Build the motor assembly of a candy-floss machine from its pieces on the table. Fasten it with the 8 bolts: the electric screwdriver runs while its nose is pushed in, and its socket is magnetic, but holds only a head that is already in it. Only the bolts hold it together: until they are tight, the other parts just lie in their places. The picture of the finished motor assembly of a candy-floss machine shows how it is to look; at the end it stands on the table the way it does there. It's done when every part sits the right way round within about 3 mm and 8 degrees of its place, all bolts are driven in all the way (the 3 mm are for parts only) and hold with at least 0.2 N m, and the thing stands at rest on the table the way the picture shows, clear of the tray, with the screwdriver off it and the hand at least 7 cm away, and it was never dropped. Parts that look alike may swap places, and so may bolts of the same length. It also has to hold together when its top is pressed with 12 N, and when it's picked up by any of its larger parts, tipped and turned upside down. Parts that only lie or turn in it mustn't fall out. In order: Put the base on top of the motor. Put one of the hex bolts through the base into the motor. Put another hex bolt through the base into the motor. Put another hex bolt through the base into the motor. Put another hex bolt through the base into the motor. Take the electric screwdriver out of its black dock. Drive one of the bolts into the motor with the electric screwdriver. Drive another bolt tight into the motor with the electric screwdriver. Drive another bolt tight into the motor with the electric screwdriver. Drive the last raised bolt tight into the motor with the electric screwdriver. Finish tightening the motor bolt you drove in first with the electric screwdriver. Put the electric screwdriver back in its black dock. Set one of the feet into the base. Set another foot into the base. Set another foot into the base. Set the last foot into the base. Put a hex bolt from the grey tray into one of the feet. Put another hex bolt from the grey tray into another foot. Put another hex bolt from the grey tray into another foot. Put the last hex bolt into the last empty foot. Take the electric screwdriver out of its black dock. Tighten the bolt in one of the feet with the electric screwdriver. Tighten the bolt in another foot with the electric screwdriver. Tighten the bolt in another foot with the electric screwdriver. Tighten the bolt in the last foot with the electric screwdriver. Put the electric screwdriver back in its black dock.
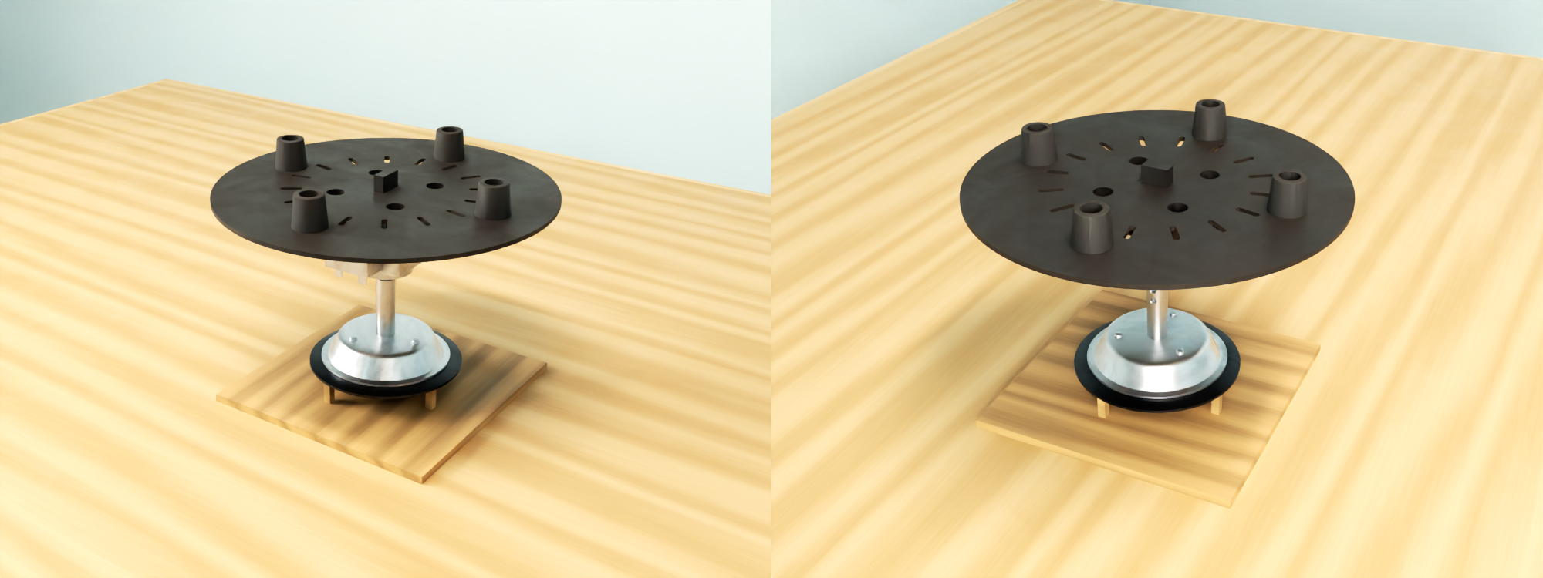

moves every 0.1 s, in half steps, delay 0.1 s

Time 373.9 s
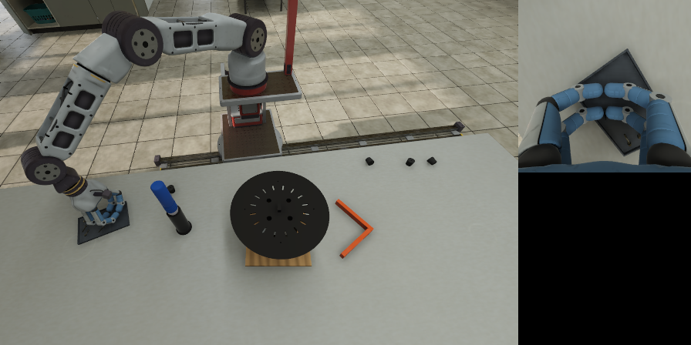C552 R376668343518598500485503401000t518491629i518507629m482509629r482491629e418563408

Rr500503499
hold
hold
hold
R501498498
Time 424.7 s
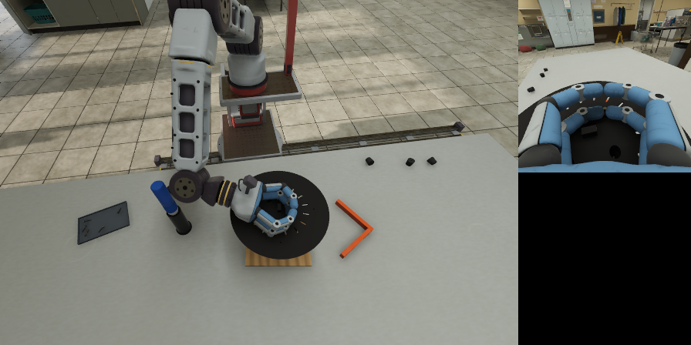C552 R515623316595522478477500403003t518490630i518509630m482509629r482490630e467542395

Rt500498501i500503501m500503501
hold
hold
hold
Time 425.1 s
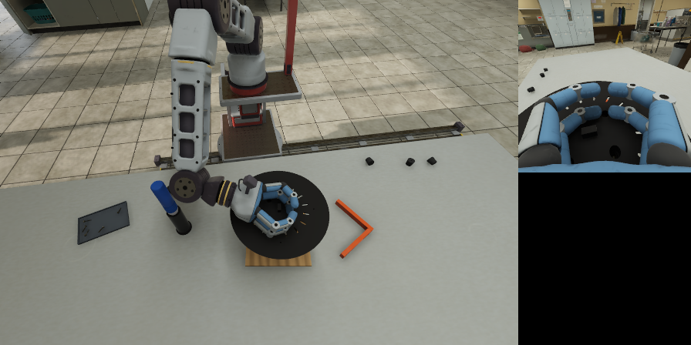C552 R515623316595522478477500403010t518487631i518513631m482513630r482487631e467542395

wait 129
R501486498
R501472498
R499468506505500503500
R499472513510502506500
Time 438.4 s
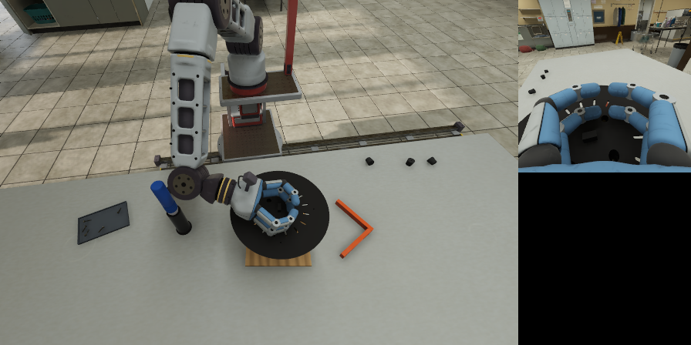C552 R515619316595523478477502403010t518487631i518513631m482513630r482487631e467539397

R493470524519504511500
R482468531526504515500
R465466538529504518500
R450466541530506519500
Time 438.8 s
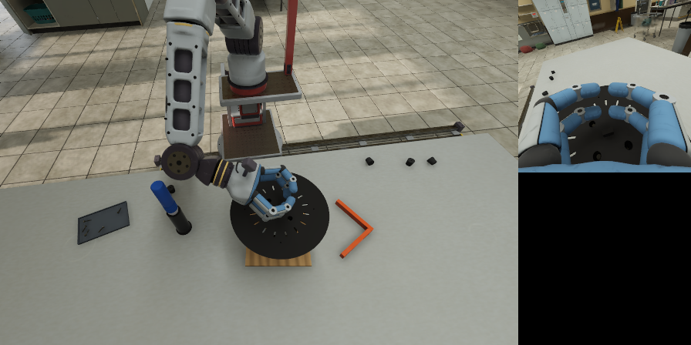C552 R511613323591537480473516405010t518487631i518513631m482513630r482487631e467527405

R433466542532510520500
R420470540531512522500
R410474539529512521500
R403480537528512520500
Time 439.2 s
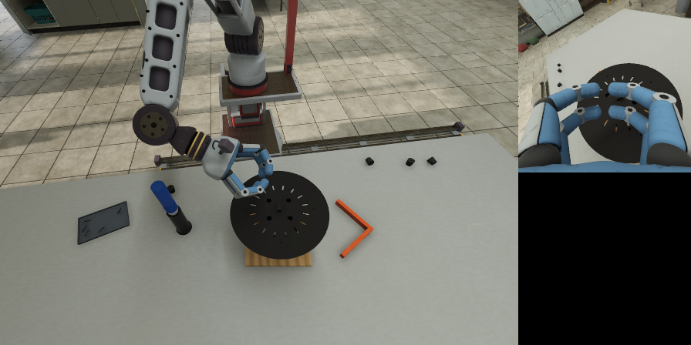C552 R494606332582554483461532413010t518487631i518513631m482513630r482487631e463517416

R396486534526514519500
R395488528523514520500
R394492525521514519500
R395496524521514519500
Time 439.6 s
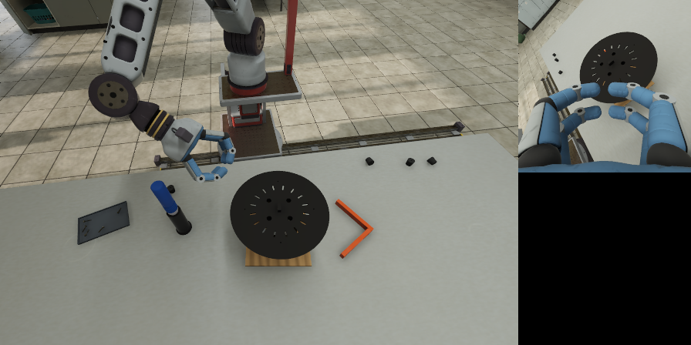C552 R471604338572568485447539425010t518487631i518513631m482513630r482487631e456513423

R394502521520516518500
R393504518517516519500
R393508518517516519500
R394512516517518519500
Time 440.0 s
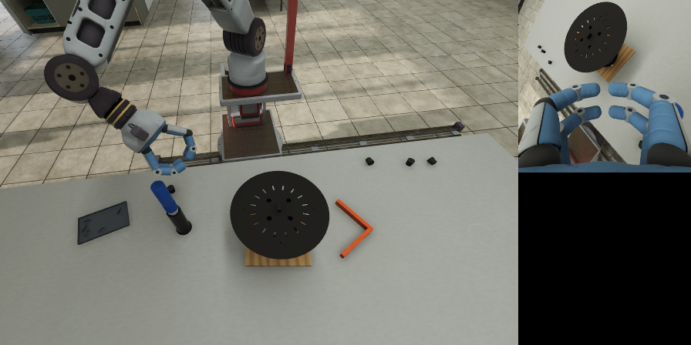C552 R447605343561579487433541438010t518487631i518513631m482513630r482487631e449514425

R395516515517518519500
R395522515514518519500
R399530512514520519500
R402536511513520519500
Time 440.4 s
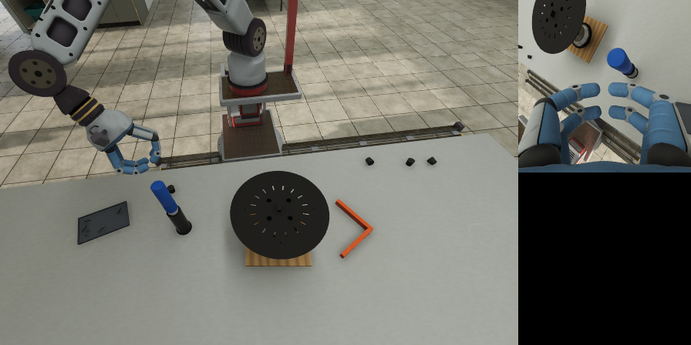C552 R424610346547587489420537453010t518487631i518513631m482513630r482487631e442517425

R404542508512520520500
R402546502512522520500
R408554501512522520500
R411562498509522521500
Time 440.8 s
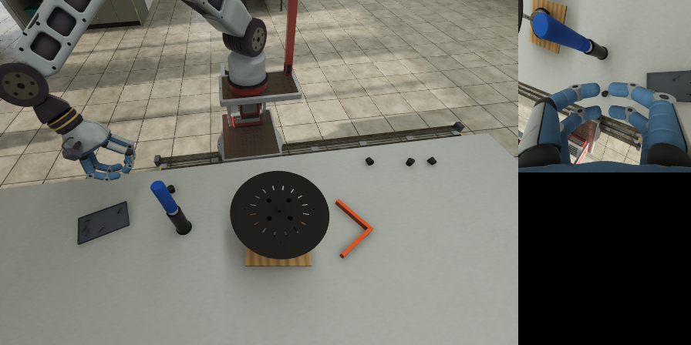C552 R402621347533594490409529470010t518487631i518513631m482513630r482487631e434525422

R422570495508524523500
R430578493506524522500
R441586487506524522500
R448592482504524521500
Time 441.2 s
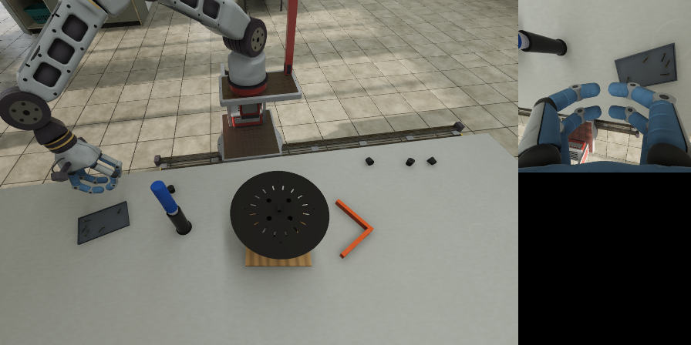C552 R386637345516598491402515488010t518487631i518513631m482513630r482487631e428534418

R463594477503522520500
R474592476502518517500
R487580479501516514500
R491562483500512512500
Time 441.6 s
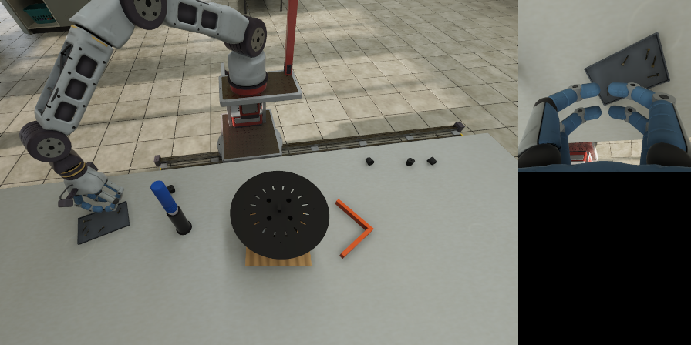C552 R379657341503600492400504503010t518487631i518513631m482513630r482487631e426546411

R497536489501506507500
hold
R503500499
hold
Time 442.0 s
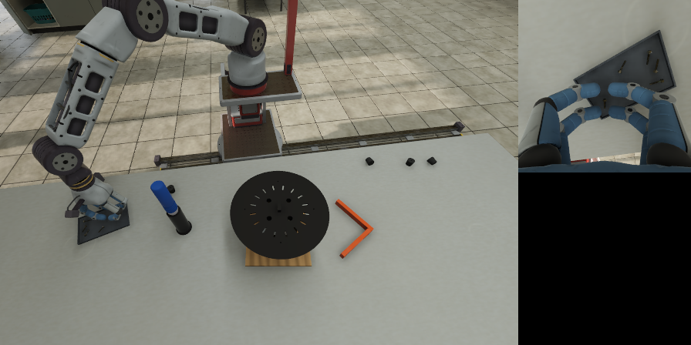C552 R379661340500600492400500505010t518487631i518513631m482513630r482487631e426548409

hold
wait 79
R500506500500502500500
R498516499500504500500
R497526501500504500500
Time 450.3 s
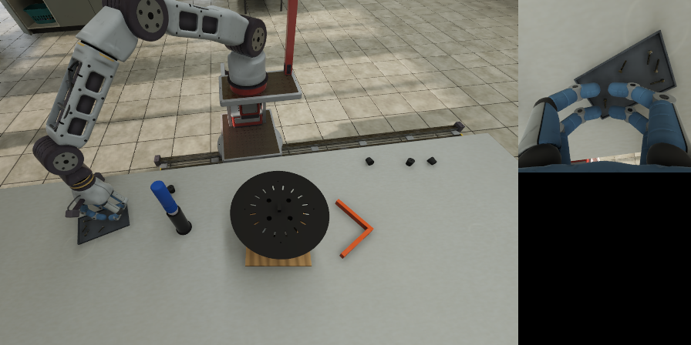C552 R379662340500600492400500506010t518487631i518513631m482513630r482487631e426549409

R499528502
R500524500499502502500
R500518500
R500512500500500500500
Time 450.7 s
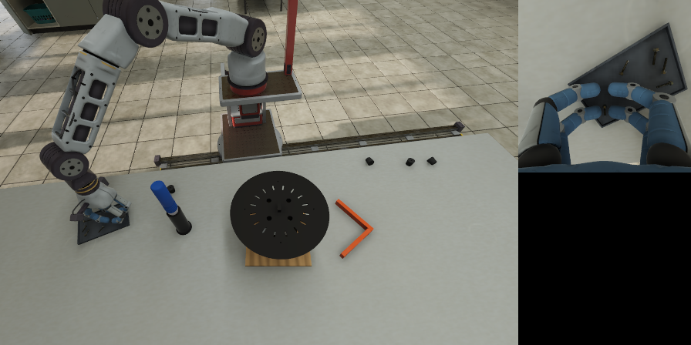C552 R378667340499600492400500508010t518487631i518513631m482513630r482487631e425552408

R500506500
hold
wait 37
R500498500
hold
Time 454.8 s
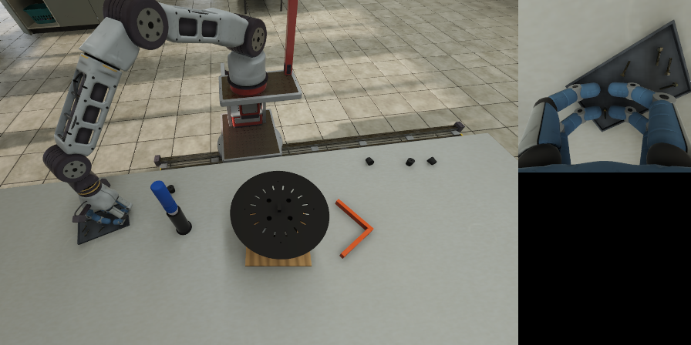C552 R378669340499600492400500508010t518487631i518513631m482513630r482487631e425552408

R501500498
R501502498
hold
R500502500
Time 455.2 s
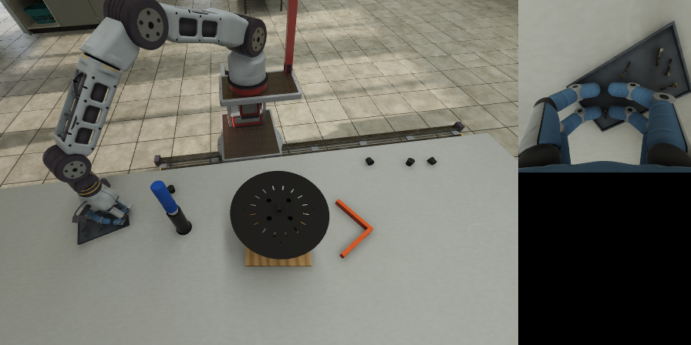C552 R379669339499600492400500508010t518487631i518513631m482513630r482487630e425553407

hold
hold
hold
hold
hold
hold
hold
hold
Rr500499500
Rr500499501
hold
hold
hold
hold
hold
hold
hold
hold
Rr500498501
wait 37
Rr500498501
hold
hold
hold
hold
hold
hold
hold
hold
hold
Rr500497501
hold
hold
Rr500498501
hold
hold
hold
hold
hold
hold
Rr500499501
hold
hold
hold
hold
hold
hold
hold
hold
hold
Rr500499501
hold
hold
hold
hold
hold
hold
hold
hold
hold
hold
Rr500500501
hold
hold
hold
hold
hold
hold
hold
hold
hold
hold
Rr500499500
hold
hold
hold
hold
hold
hold
hold
hold
hold
hold
hold
hold
hold
hold
Rr500500501
hold
hold
hold
hold
hold
hold
hold
hold
hold
hold
hold
Rr500499500
hold
hold
hold
hold
Rt500501500i500499500m500499500r500500501
Rr500501500
Rt500503498i500496498m500496498r500504498
Ri500496498m500496498r500504498
Rt500502499m500497499
